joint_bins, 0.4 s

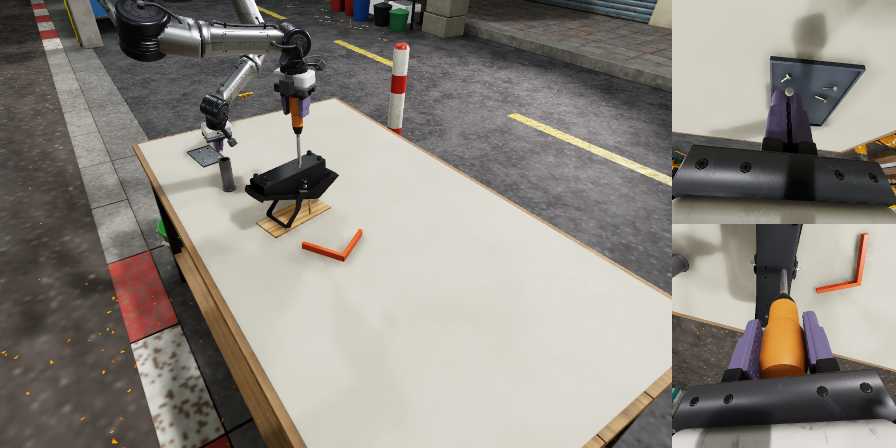R joints 62 23 -81 78 66 -83 -36, 567 -103 347, 0 1 -100, 100 2 0, 37. L joints 18 17 -98 85 32 -76 58, 103 57 59, -26 16 -95, -49 -87 -1, 2. Torso joints 636. Base. Camera 1166 -1004 788, -37 70 -61, 88 47 0

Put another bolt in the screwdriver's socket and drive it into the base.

128 128 128 128 128 128 128 0 123 147 141 150 51 153 190 0 128 128 128 128
